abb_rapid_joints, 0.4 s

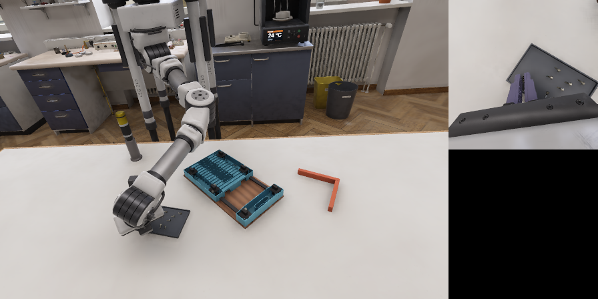R joints -41 76 91 62 74 102 123, 766 36 19, -46 -31 -83, -56 83 0, 7. Torso joints 623. Base. Camera 1190 343 573, -81 -9 -58, -6 99 -8
MoveAbsJ [-41.4,76.1,90.8,62.1,74.0,102.1,123.0], vmax, fine, tool0;
g_MoveTo 6.7;
Set_torso [623.2];
Set_base [0.0,0.0,0.0];

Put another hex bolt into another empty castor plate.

MoveAbsJ [-41.6,76.5,90.5,62.6,73.7,102.5,122.5], vmax, fine, tool0;
g_MoveTo 0.1;
